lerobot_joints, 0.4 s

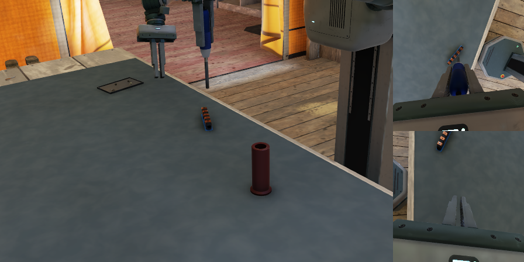R joints 84 62 -86 107 -83 60 -38, 629 -271 88, 24 46 -86, 97 -21 16, 10. L joints 103 13 -82 88 -78 100 11, 594 -11 246, 0 -1 -100, -91 -41 0, 33. Torso joints 586. Base. Camera 1254 1118 573, -43 -80 -42, -86 50 -6
{"right_j1.pos": 83.5, "right_j2.pos": 61.6, "right_j3.pos": -85.6, "right_j4.pos": 106.6, "right_j5.pos": -83.3, "right_j6.pos": 60.2, "right_j7.pos": -38.2, "right_grip.pos": 8, "left_j1.pos": 102.7, "left_j2.pos": 13.3, "left_j3.pos": -82.5, "left_j4.pos": 88.4, "left_j5.pos": -78.1, "left_j6.pos": 100.1, "left_j7.pos": 11.0, "left_grip.pos": 26, "t1.pos": 585.9, "forward.pos": 0.0, "left.pos": 0.0, "turn_left.pos": 0.0}

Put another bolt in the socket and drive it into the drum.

{"right_j1.pos": 88.0, "right_j2.pos": 58.6, "right_j3.pos": -87.8, "right_j4.pos": 89.9, "right_j5.pos": -84.0, "right_j6.pos": 76.5, "right_j7.pos": -58.1, "right_grip.pos": 8, "left_j1.pos": 102.8, "left_j2.pos": 13.3, "left_j3.pos": -82.4, "left_j4.pos": 88.3, "left_j5.pos": -78.0, "left_j6.pos": 100.2, "left_j7.pos": 10.9, "left_grip.pos": 18, "t1.pos": 585.7, "forward.pos": 0.0, "left.pos": -0.1, "turn_left.pos": 0.0}
